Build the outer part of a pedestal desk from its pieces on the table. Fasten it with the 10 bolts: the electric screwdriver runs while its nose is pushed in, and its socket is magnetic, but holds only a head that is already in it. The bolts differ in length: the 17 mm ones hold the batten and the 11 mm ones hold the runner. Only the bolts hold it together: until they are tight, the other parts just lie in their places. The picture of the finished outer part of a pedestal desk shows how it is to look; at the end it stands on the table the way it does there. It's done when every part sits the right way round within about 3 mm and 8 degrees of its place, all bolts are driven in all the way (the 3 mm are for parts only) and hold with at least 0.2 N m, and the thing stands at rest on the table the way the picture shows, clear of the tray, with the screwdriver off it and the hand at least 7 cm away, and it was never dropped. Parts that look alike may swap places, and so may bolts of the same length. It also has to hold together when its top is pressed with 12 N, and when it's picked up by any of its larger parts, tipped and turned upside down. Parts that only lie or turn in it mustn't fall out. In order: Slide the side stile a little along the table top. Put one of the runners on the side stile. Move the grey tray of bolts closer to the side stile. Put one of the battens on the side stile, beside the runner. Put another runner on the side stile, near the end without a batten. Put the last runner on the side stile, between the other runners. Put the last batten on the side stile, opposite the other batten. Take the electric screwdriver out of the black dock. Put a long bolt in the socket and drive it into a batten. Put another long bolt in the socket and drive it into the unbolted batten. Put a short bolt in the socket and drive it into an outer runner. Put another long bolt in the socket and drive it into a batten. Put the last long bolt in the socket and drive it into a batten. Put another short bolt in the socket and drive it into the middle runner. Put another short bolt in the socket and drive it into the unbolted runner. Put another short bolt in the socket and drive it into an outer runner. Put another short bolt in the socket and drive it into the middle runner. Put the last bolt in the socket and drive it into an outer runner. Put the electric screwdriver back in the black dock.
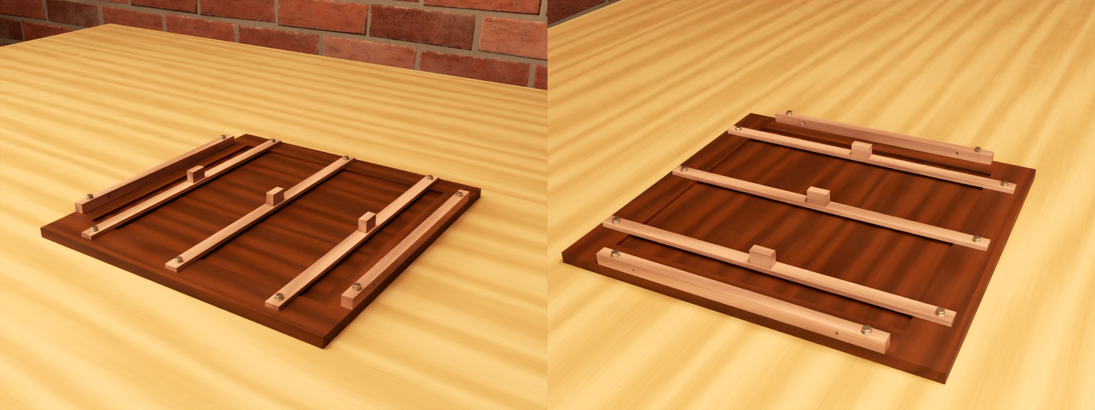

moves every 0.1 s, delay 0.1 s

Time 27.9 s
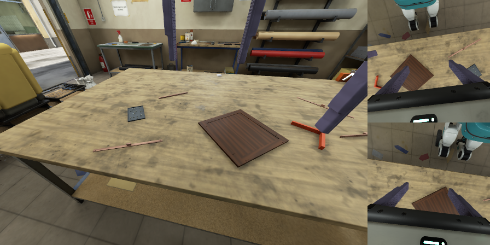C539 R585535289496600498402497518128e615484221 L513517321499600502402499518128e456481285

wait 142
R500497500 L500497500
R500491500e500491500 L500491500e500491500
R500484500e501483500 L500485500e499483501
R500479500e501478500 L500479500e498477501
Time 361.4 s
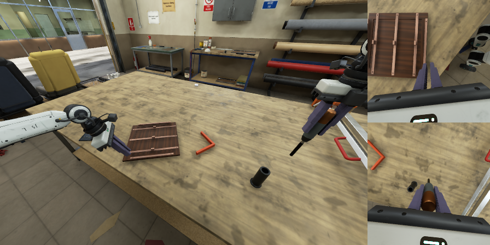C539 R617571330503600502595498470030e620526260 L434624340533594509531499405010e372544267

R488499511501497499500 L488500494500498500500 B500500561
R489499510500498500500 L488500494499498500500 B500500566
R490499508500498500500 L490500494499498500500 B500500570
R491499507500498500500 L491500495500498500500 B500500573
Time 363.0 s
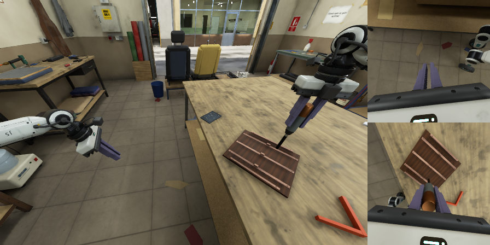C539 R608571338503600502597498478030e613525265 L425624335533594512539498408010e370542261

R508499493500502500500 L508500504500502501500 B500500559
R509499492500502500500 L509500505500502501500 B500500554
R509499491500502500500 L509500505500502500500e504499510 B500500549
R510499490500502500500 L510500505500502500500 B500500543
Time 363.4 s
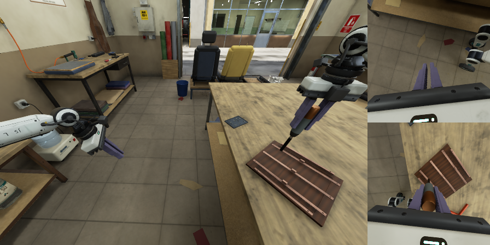C539 R611571336503600502597497475030e616525263 L428624337533594511536498407010e371543264

R511499490500503500500 L512499506500502500500 B500500536
R512499488500503500500 L513500506500503500500 B500500529
R513499488500503500500 L514500507500503500500 B500500522
R513499487500503501500 L515500507500503500500 B500500514
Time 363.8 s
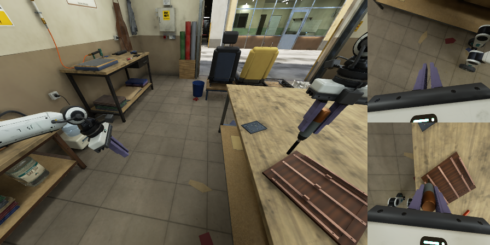C539 R615571332504600502596497471030e620526259 L432624339533594510533498406010e373544268

R513499486500503501500 L515500507500503500500 B500500507
R513499486500503500500 L514499506500503500500 B502500502
R510499489500503500500 L512499505500503500500 B509500500
R507500493500502500500 L508500504 B518500499
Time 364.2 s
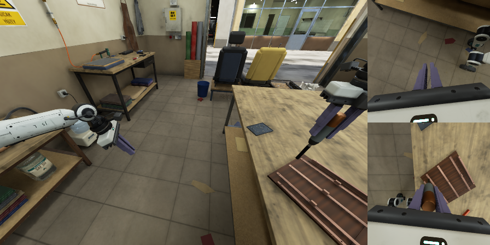C539 R622571325503600502594497466030e625527252 L439624343534594507528498404010e377545275

R504501498 L504501503500501500500 B527500500
R501500500 L502501502 B536500500
B543500500
B549500499
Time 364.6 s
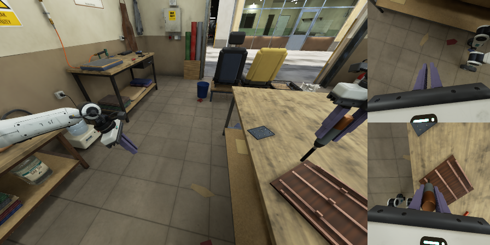C539 R624571323503600502594498465030e626527250 L442624344534594507526498403010e378546277

B555500499
B560500500
B563500500
B566500499
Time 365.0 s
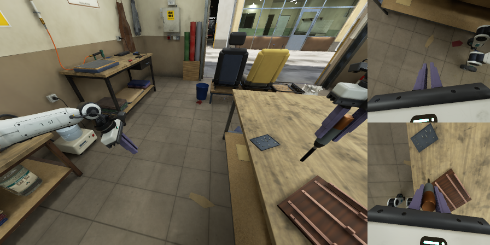C539 R624571323503600502594498465030e626527250 L442624344534594507526498403010e378546277

B567500499
B567500500
B566500500
B565500499
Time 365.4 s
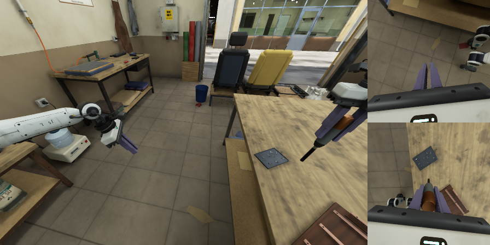C539 R624571323503600502594497465030e626527250 L442624344534594507526498403010e378546277

R501499499 L501500500 B561500499
B556500499
R499498499 L499499499 B551500500
B545500500
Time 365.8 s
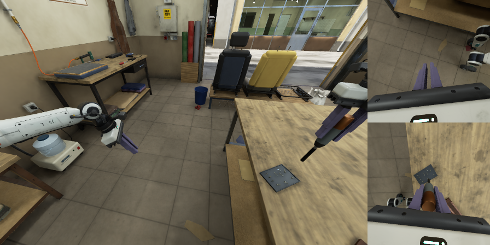C539 R624571323503600502594497465030e626527250 L442624344534594507526498403010e378546277

R499499500 B537500500
B529500499
B521500499
B512500500
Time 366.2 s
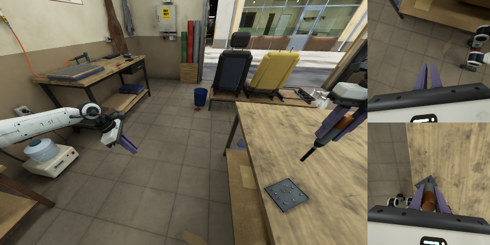C539 R624571323503600502594497465030e626527250 L442624343534594507526498403010e378546276

B504500499
R501498497 L502499500 B500500494
R506498493500502500500 L507500502501501500500 B499500485
R511499488500503500500 L513500505500503500500 B500500476
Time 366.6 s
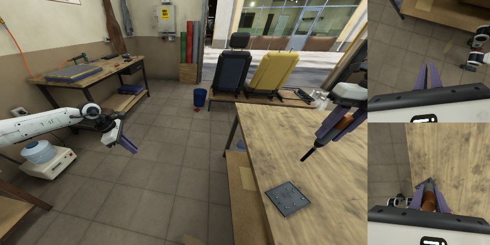C539 R624571323504600502594497465030e626527250 L442624344534594507526498403010e378546277

R514499484500504500500 L517500506500504500500 B501500466
R515499482500504500500 L519499507500504500500 B501500458
R514499482500504501500 L519500507500504501500 B500500450
R513499483500503501500 L517500506500503501500 B500500443
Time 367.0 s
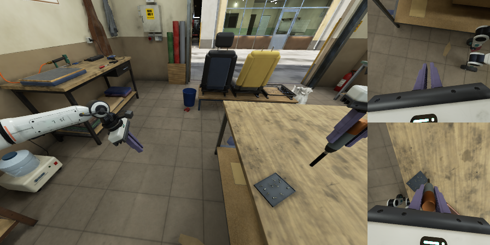C539 R630571316504600502591497460030e630528244 L449624346535594505520498402010e382547282

R512499484500503500500 L516500504500503500500 B500500437
R510499486500503500500 L514500504501503500500 B500500432
R508499488500503500500 L512500503501503500500 B500500428
R507498489 L511499503500502500500 B500500424
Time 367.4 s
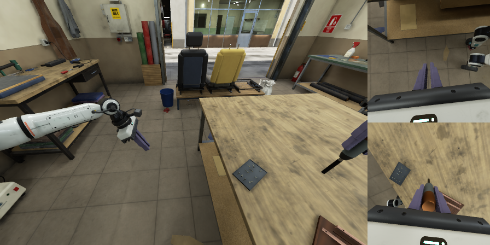C539 R635571309504600502589498455030e633529237 L456624349534594503515498401010e387548287

R506498491499502500500 L509499503500501500500 B500500422
R504499493 L507500501500501500500 B500500421
R502499496 L503500500 B500500422
B500500423
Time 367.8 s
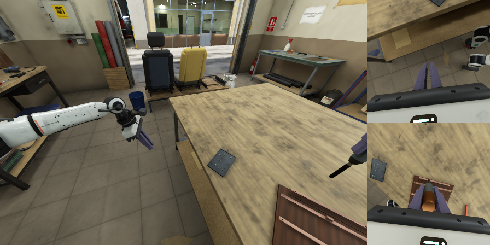C539 R637571306503600501588498452030e635530229 L460624350534594502513498401010e393549294

R499499501 L498500500 B500500425
R498499503 L496500500 B500500428
R496499505500499499500 L494500499501499500500 B500500433
R494499508500498499500 L491500497501498500500 B500500439
